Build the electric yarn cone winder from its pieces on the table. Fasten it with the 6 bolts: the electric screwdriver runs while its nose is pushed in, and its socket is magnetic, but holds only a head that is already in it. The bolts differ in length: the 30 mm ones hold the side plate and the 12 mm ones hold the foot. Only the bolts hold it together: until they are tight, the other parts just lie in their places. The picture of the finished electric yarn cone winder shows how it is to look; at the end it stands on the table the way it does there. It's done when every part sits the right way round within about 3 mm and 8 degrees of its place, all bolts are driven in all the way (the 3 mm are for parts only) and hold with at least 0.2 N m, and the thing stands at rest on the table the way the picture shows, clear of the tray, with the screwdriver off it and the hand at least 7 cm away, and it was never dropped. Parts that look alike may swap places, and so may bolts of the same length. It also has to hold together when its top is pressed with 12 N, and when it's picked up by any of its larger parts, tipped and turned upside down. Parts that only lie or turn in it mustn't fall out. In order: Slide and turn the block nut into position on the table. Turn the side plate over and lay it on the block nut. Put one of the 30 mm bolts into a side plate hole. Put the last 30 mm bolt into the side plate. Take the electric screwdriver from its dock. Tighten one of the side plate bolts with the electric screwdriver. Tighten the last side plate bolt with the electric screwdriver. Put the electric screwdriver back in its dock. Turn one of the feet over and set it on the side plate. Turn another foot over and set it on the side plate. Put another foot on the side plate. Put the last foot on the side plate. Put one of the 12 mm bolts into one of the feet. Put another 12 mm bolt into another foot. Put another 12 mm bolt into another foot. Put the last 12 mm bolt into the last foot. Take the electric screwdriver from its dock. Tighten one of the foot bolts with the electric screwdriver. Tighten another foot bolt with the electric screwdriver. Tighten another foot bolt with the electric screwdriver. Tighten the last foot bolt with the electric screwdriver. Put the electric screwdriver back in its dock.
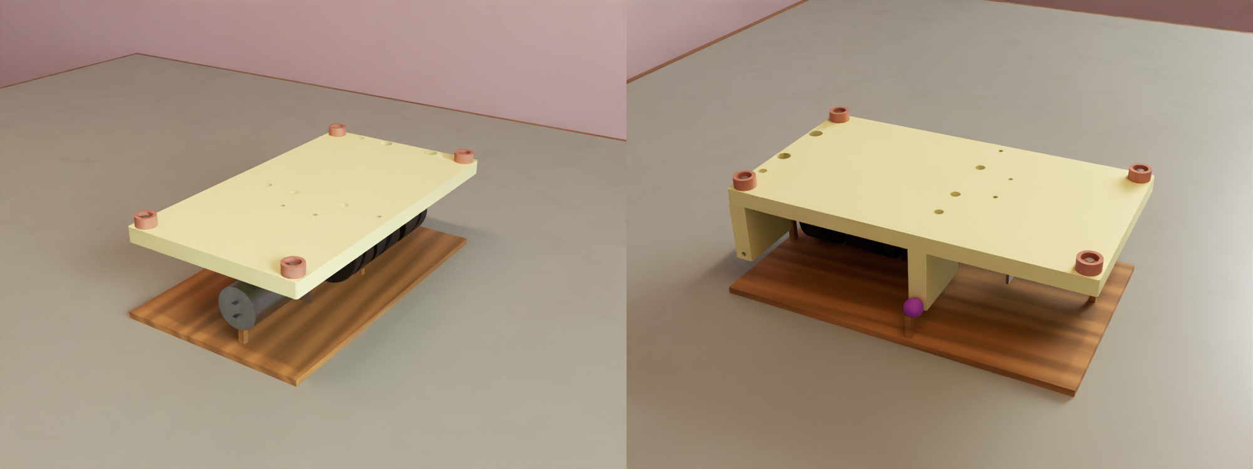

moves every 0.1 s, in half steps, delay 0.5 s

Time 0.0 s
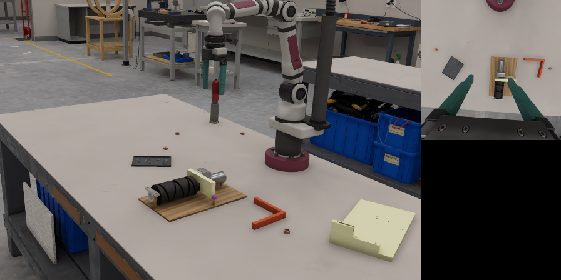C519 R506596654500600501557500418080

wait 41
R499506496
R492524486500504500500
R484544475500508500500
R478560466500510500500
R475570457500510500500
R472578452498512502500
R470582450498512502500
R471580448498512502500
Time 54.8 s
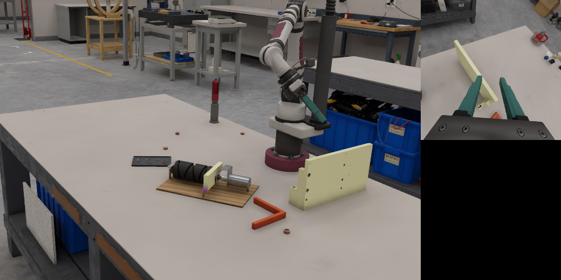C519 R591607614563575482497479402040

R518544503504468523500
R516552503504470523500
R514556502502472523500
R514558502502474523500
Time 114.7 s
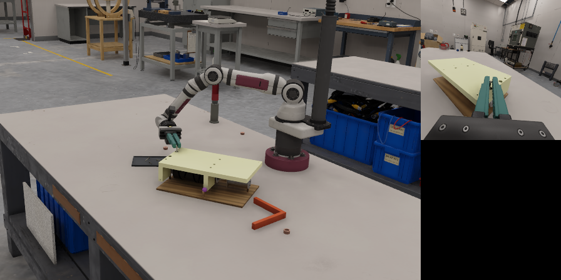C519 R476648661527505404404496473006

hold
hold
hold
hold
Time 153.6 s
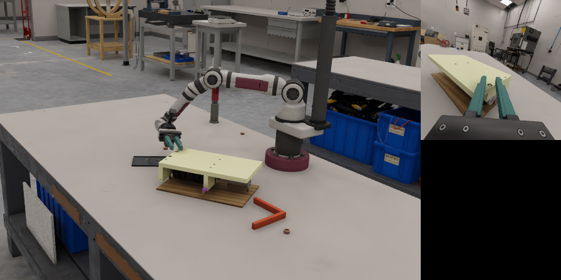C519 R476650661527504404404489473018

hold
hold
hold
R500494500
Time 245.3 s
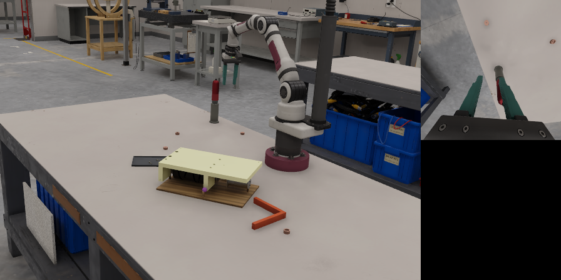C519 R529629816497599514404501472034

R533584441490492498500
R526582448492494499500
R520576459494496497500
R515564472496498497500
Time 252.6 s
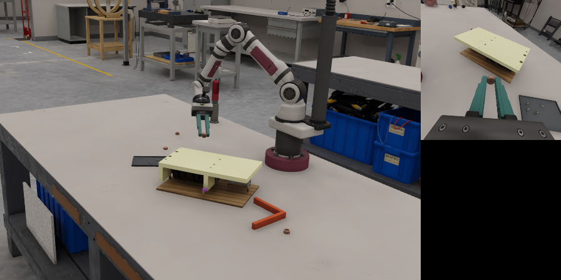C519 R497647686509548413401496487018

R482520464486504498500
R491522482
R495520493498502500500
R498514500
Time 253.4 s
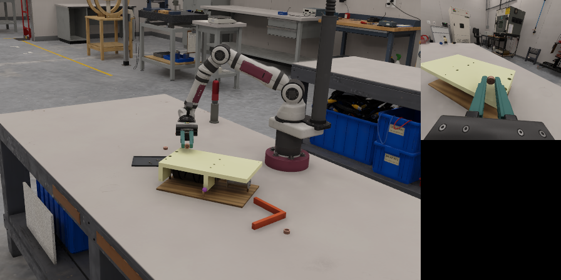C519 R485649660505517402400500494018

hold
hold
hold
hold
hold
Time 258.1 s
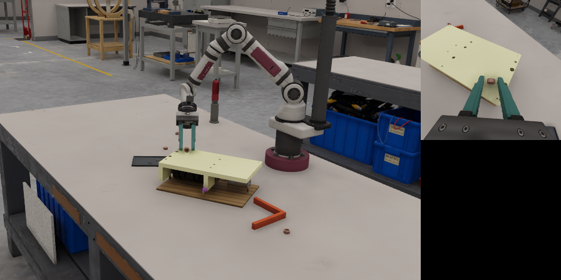C519 R485651660503573432400500495031

R498502498536500502500
R500502498536500502500
R500502498538500503500
R500502500538502503500
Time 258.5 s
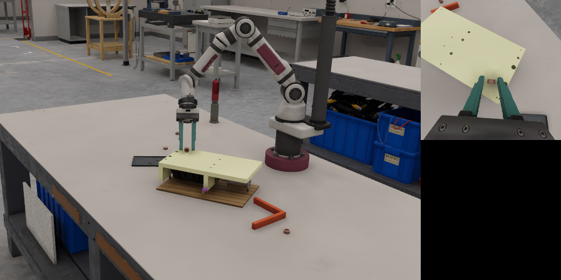C519 R485651660503587451400501495031

R500502500536502500500
R500502498536500500500
R500502498536500502500
R500504500534500502500
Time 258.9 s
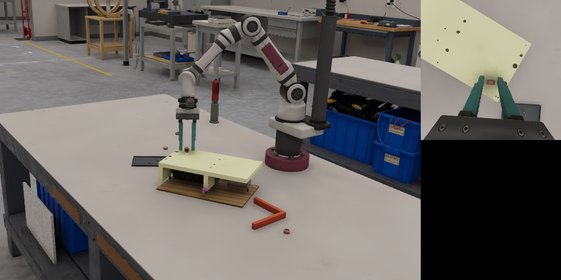C519 R485652659501597476400500495031

R500502502530500503500
R500502502526500503500
R500502500516500501500
hold
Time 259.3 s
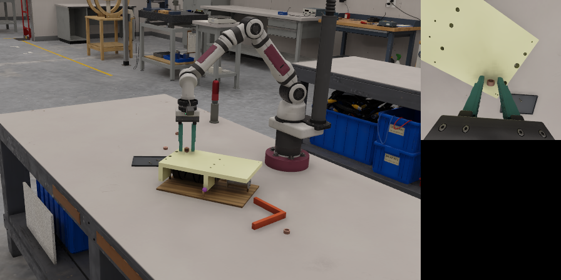C519 R485652659500600502400500495031

hold
hold
hold
R500500500500500500470
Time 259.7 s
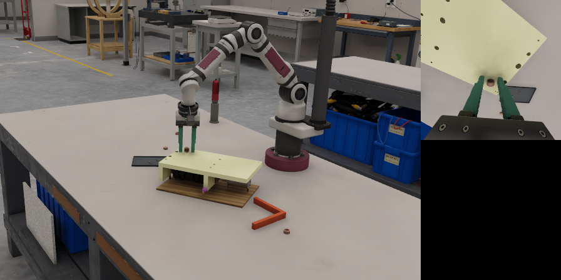C519 R485652660499598520400500495031

hold
hold
hold
hold
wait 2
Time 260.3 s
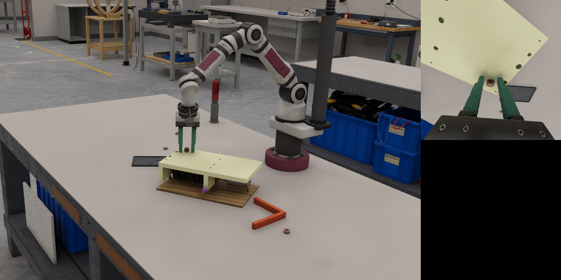C519 R485653659499598520400500495026

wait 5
R500494500
R500482500498500500500
R500470502494500501500
R500466502486500499500
R497470504480500498500
R497478506472500497500
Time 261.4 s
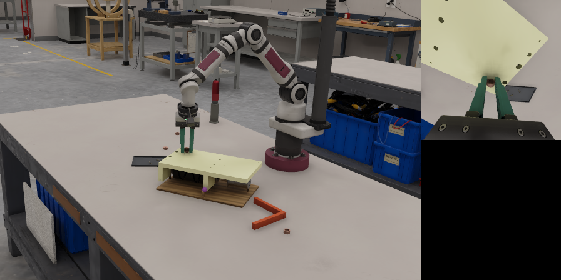C519 R485652659499598520400500495018

R497484506466500496500
R495488505464500498500
R495490505464500498500
R497492506464500498500
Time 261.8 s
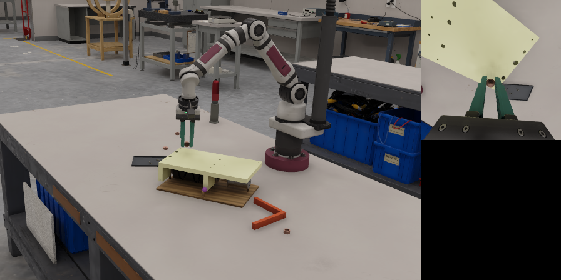C519 R485646660499599511400499495018

R497492506464500498500
R497492506462500497500
R497494506462500497500
R495496507462500499500
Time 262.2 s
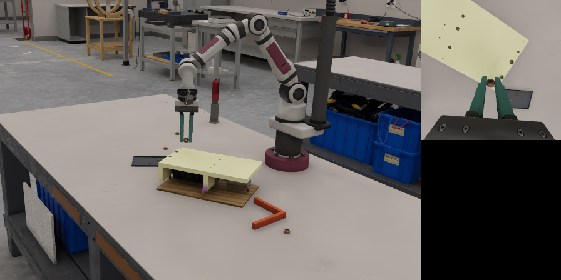C519 R484643661501599486400500495018

R497496508464500500500
R497498508464500498500
R495500505464500498500
R495502505462498499500
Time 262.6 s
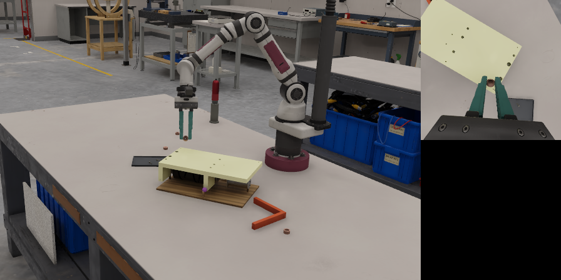C519 R483642662502592460400500495018

R497502508462500499500
R499502508464500498500
R499504508464500498500
R497506508462500497500
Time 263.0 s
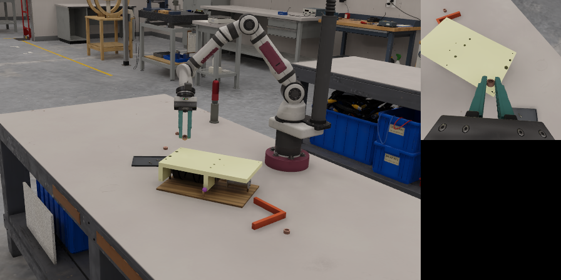C519 R482641663503578437400500495018

R496508509462500499500
R496510511464500500500
R496512511465500500500
R498516510468500498500
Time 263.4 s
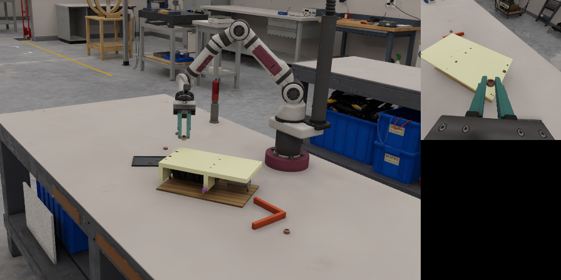C519 R482641665504558419400500495018

R499520508474500497500
R499524506482500499500
R499526504490500500500
R500524502
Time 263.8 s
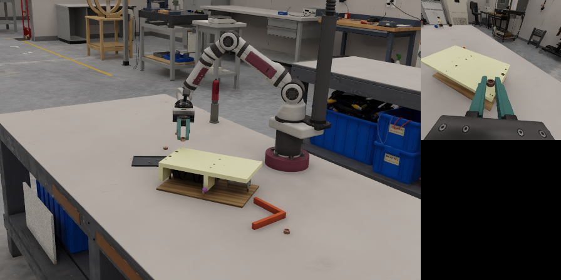C519 R481644667504532405400499495018

R500516500
R498508498
hold
R500500500
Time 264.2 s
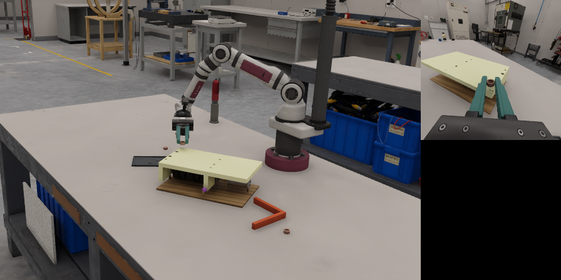C519 R481648668505521402400499495018

hold
hold
hold
hold
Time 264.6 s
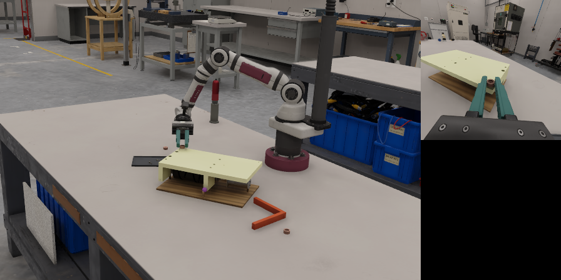C519 R480650668505521402400499495018

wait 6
R500502500
R500504502
R500504502
R500504502
hold
hold
hold
hold
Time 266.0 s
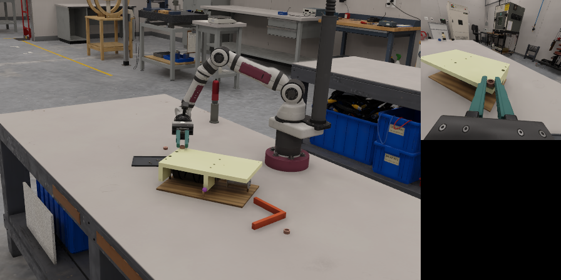C519 R480651668505521402400499495018

hold
hold
R500502500
R500502498
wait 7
R498502498
hold
hold
hold
hold
R500502498500500500514
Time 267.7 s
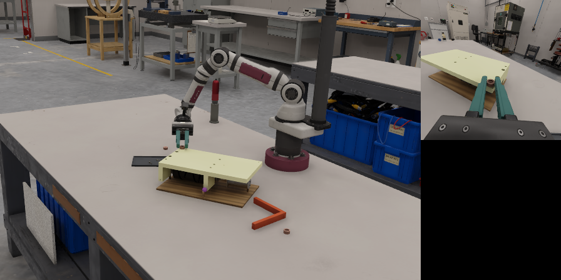C519 R480651668505521402400500495018

hold
hold
R500500500
hold
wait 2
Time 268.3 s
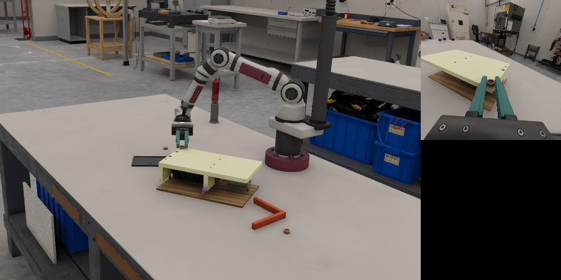C519 R480651668505520402400500495031

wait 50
R500488502
R499474506504500503505
R496466513508496503500
R492464523513492506500
R488466532521490510497
R486472542526488511500
R485482548528486513500
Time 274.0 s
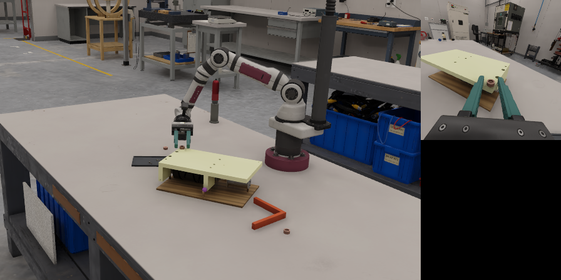C519 R480649669505521402400499495036

R487488550530484514500
R487494550530484514500
R485498552532484514500
R485504552532484514500
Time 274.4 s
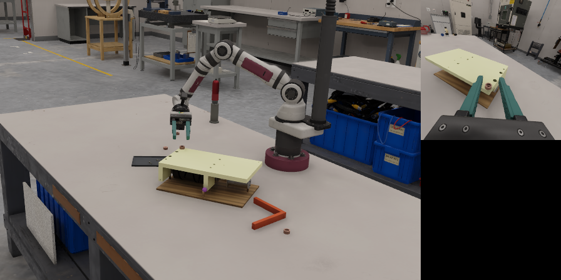C519 R478642674508533406401495489034

R485506552532484514500
R485510552532484516500
R484514554532484516500
R484518554532486514500
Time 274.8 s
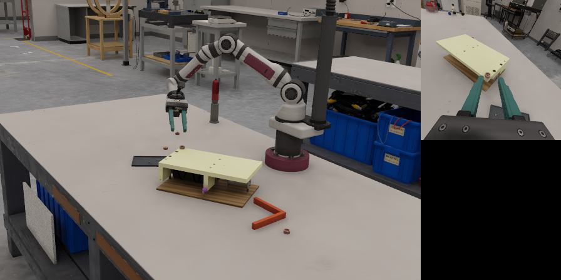C519 R476640684514553416403489477034

R482522554532486514500
R482526554532484514500
R480528553534484514500
R480532553534484516500
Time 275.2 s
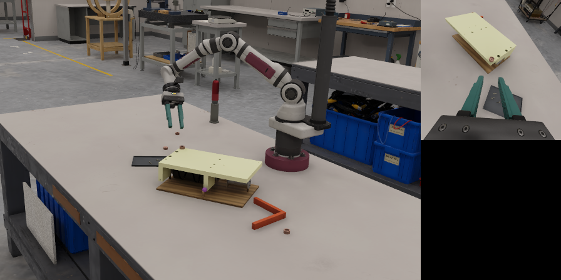C519 R472642697516574434409486462034

R480534553532484516500
R480538553532484514500
R478542553534484514500
R480546553532486516500
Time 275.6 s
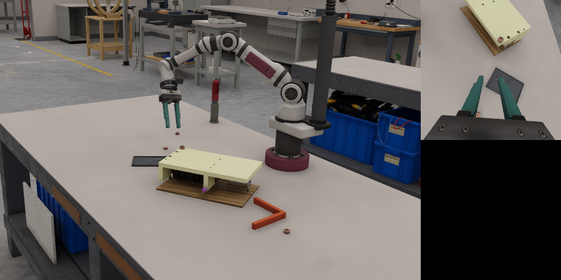C519 R469646707515586452414487451034

R483550552532486516500
R486552546528488513500
R487552536523490510500
R491546525515492507500
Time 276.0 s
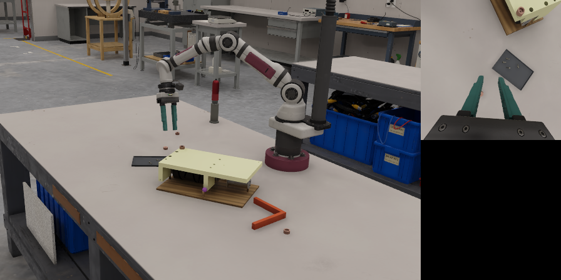C519 R465653718510596474421492439034

R498540514509496504500
R501528506
hold
hold
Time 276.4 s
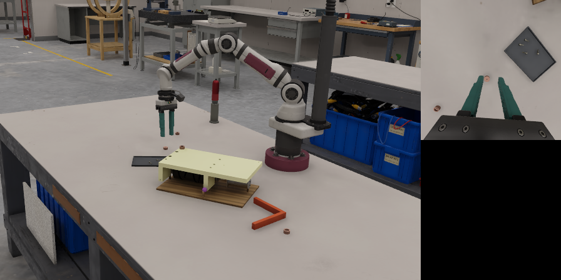C519 R461663729502600494428498431034

hold
hold
R500502500502500500500
R498510500505500505500
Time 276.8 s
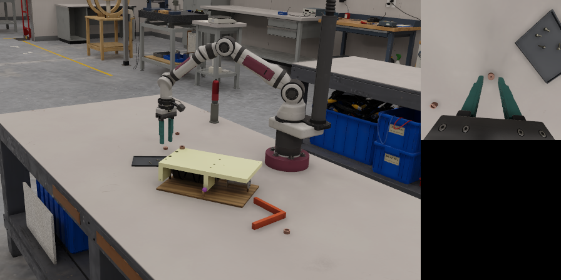C519 R461670731500600500430500429034

R498516500508500510500
R498520500512500512500
R498520500512498512500
R496520499512498512500
R498516500510500510500
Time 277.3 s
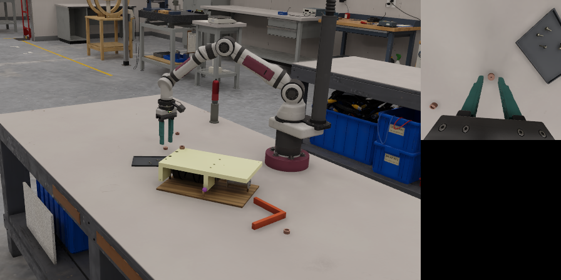C519 R461671731500600501430500429034

hold
R500502498
hold
hold
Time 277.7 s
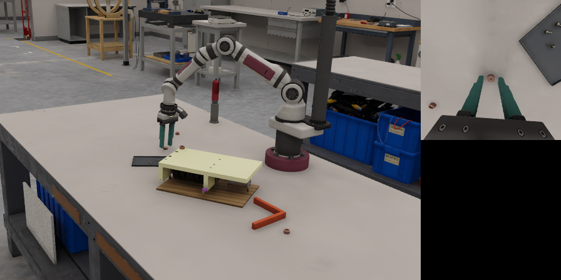C519 R460675731491599509430500428034

R500500500500500500466
hold
hold
hold
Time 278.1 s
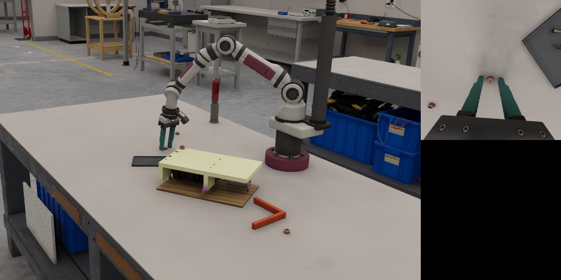C519 R460677731488599512430500428034

hold
hold
hold
hold
hold
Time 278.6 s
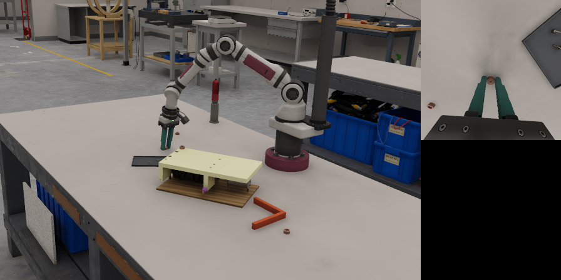C519 R460677731488598512430500428018

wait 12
R500492498
R501478496498500500500
R502462486493502495500
R505450470487502492500
R508444453482504487500
R511444439477504482500
R515446428471506479500
R516450420467506478500
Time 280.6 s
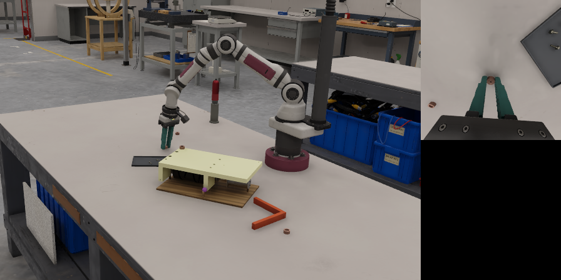C519 R460674730488599511430500428018

R517456418466506476500
R517460418466506476500
R517462418466506476500
R516464420467506478500
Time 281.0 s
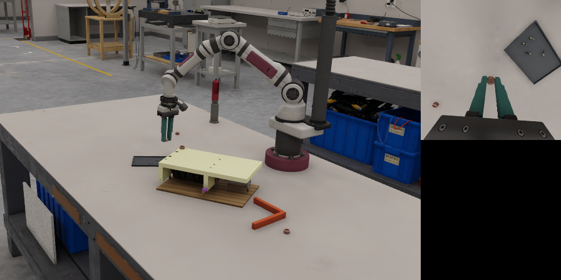C519 R462662720498600499428498431018

R516468420467506478500
R516472420466506476500
R514476419466508476500
R514478421466508476500
